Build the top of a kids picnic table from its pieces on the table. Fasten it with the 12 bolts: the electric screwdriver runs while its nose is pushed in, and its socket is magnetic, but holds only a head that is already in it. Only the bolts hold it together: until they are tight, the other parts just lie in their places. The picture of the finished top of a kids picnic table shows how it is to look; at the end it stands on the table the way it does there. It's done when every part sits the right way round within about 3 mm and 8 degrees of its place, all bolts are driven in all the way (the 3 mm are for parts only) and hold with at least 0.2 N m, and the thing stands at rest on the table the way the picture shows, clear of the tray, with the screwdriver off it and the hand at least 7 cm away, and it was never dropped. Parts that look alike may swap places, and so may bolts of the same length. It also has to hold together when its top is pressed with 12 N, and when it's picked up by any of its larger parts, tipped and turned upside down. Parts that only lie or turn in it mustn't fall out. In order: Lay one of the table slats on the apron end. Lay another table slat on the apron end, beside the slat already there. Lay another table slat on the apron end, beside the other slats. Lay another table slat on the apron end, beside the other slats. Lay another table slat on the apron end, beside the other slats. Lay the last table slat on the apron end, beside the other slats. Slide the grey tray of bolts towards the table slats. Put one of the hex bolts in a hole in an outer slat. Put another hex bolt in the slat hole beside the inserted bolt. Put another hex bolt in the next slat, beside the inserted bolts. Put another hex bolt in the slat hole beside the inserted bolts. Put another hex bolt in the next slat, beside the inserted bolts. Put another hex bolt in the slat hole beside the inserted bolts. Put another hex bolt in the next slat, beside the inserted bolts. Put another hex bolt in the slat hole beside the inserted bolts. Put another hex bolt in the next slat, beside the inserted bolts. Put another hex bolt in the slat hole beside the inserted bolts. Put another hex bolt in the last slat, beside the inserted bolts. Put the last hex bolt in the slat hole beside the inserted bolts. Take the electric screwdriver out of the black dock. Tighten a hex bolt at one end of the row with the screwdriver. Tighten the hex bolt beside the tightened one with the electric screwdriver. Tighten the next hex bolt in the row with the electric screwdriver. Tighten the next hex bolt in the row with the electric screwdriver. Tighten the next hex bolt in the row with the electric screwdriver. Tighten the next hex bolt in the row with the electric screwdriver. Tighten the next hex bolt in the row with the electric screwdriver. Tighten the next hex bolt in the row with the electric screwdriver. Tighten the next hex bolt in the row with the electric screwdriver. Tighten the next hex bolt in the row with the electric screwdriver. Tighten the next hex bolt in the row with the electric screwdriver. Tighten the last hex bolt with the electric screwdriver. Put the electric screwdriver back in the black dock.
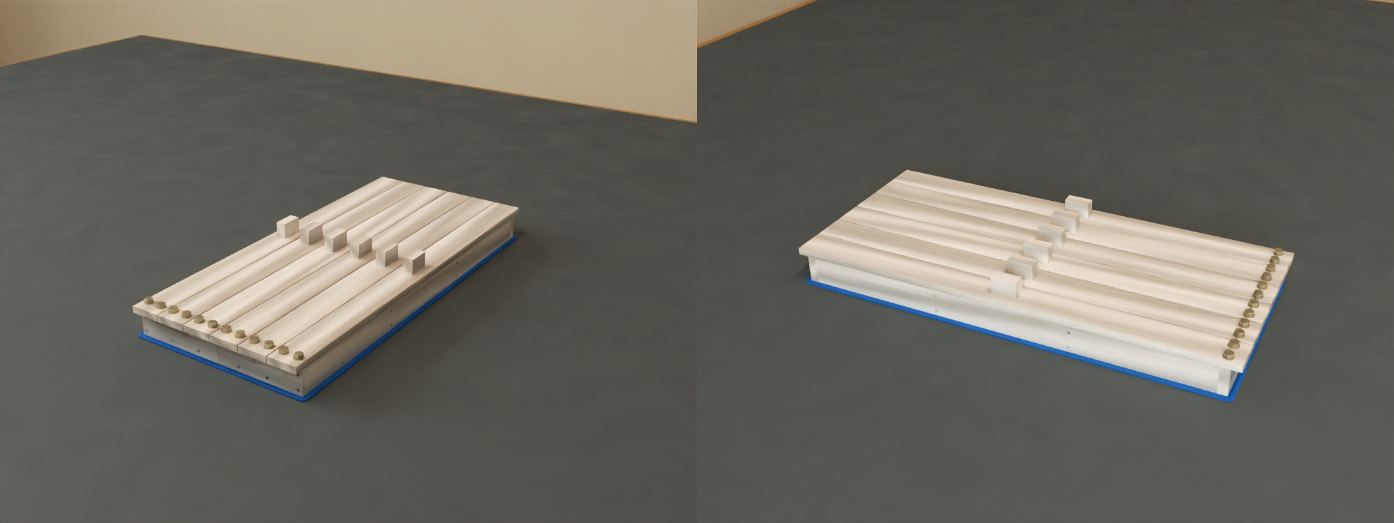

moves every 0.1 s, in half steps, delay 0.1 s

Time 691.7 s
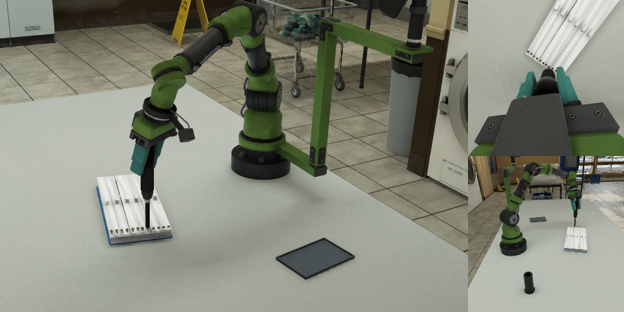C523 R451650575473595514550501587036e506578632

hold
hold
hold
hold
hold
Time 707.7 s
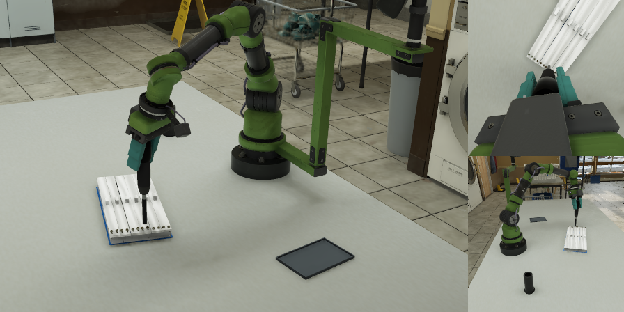C523 R449647576474595515550500587036e505578632

hold
hold
hold
hold
hold
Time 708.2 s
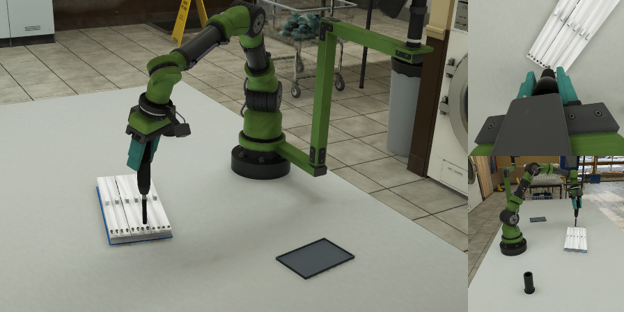C523 R449647576474595515550500587036e505578632

hold
hold
hold
hold
hold
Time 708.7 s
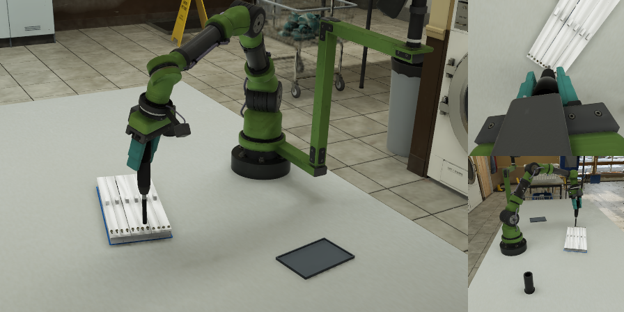C523 R449647576474595515550500587036e505578632

hold
hold
hold
hold
hold
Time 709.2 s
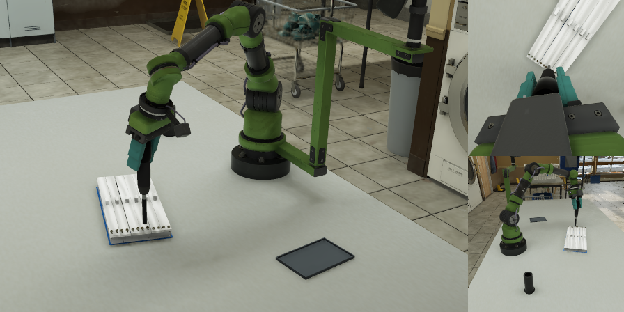C523 R449647576474595515550500587036e505578632

hold
hold
hold
hold
hold
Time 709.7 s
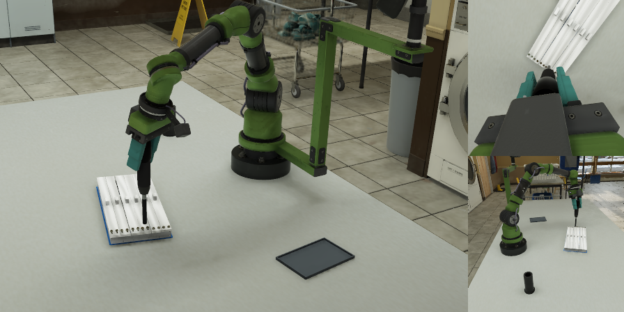C523 R449647576474595515550500587036e505578632

hold
hold
R499498502
R496500510
R492500521
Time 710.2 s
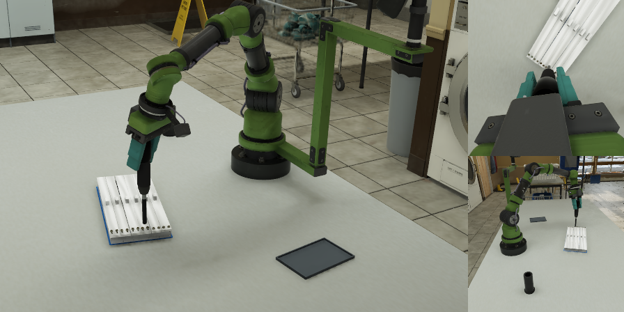C523 R448647577474595515550500587036e505578632

R488500533
R483500546
R481500556
R477500561
R476502563
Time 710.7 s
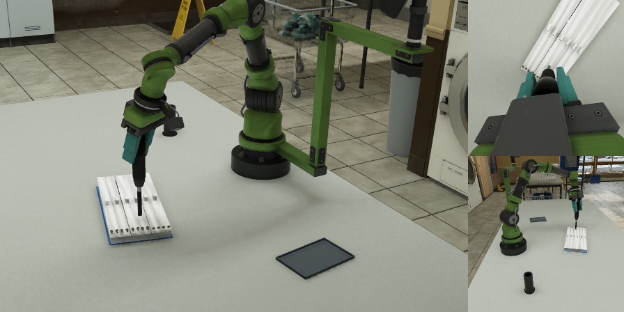C523 R443648590474595515550500587036e505573640

R478502560
R483502553
R486502541
R490500527
R495498516
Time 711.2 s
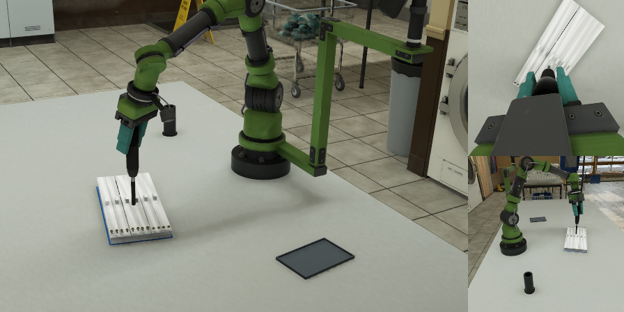C523 R439649603474595515550500587036e505570647

hold
hold
hold
hold
hold
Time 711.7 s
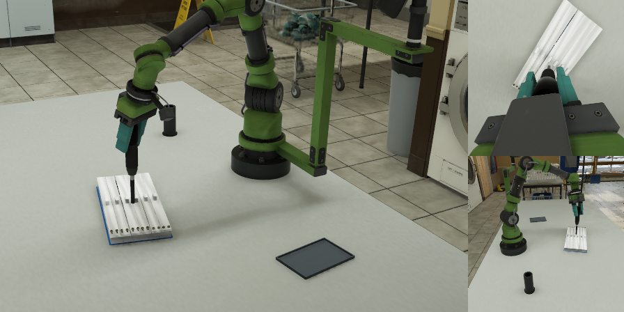C523 R438649604474595515550500587036e505569648

hold
hold
hold
hold
hold
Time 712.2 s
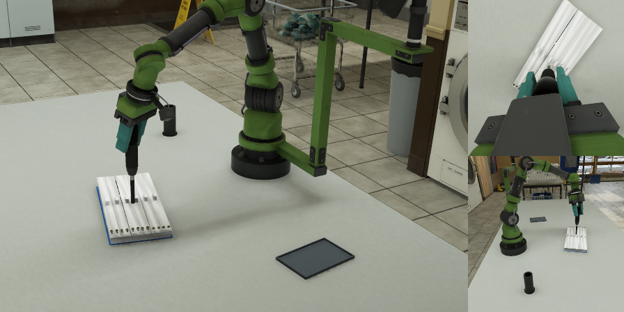C523 R438649604474595515550500587036e505569648

hold
hold
hold
hold
hold
